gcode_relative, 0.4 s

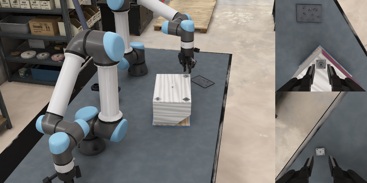R 138 -787 79, 0 0 -100, -62 79 0, 39. L 464 147 209, 1 0 -100, 81 -58 1, 32. Camera 736 -1582 1143, -28 80 -53, 95 29 -6

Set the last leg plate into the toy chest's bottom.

T2 G91 G1 X-0.8 Y0.1 Z11.6 A0.0 B0.0 C0.0 S31.8
